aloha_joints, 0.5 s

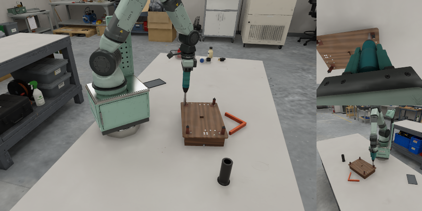R joints -56 27 27 123 -20 35 36, 73 350 220, -1 -1 -100, -88 47 0, 36. Camera 920 -245 697, -76 39 -52, 46 89 -2
[-0.982, 0.469, 0.474, 2.151, -0.356, 0.610, 0.629, 0.39]

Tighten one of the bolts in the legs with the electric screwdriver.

[-0.987, 0.477, 0.465, 2.159, -0.367, 0.587, 0.637, 0.00]
